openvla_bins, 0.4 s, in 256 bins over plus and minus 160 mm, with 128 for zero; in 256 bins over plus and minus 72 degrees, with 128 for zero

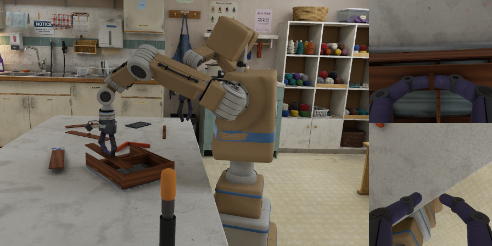R 3 -24 1663, -3 97 23, 60 -16 79, 26, tips 0 -21 146, 0 21 147. L -296 126 1264, -2 97 23, -66 -19 73, 1, tips 0 11 129, 0 -7 130. Base. Camera 506, 3 -97 -23

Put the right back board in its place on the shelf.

128 128 128 128 128 128 52 128 128 128 128 128 128 128 129 128 128 128 128 0 128 128 128 128 128 128 128 128 128
